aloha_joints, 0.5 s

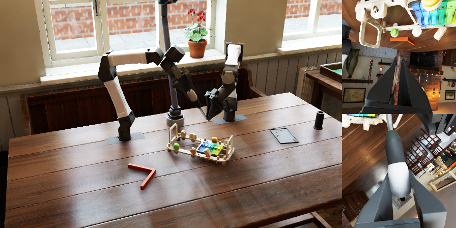R joints 60 -18 100 45 119 57, 278 -23 284, 77 36 -53, -5 86 51, 34. L joints 33 -25 132 26 55 -31, 269 70 148, 19 -81 -56, 98 20 5, 10. Camera 1708 -642 952, -84 30 -44, 34 94 -1
[0.578, -0.434, 2.303, 0.452, 0.961, -0.549, 0.14, 1.046, -0.319, 1.754, 0.788, 2.080, 1.003, 0.45]

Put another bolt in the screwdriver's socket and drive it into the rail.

[0.451, -0.480, 2.300, 0.571, 0.927, -0.545, 0.14, 1.036, -0.303, 1.725, 0.813, 2.068, 0.980, 0.32]
